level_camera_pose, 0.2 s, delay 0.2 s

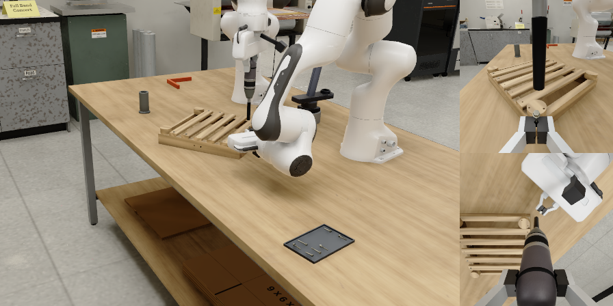R 70 337 1490, 1 100 -1, -40 0 -92, 35. L 78 539 1468, -44 0 90, 90 0 44, 2. Camera 658, 1 38 92, 100 -3 0
R517584623501600499460500408035 L520635617456500590590500544002

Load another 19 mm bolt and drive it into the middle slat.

R518587620501600499460500408000 L520635617456500590590500544000
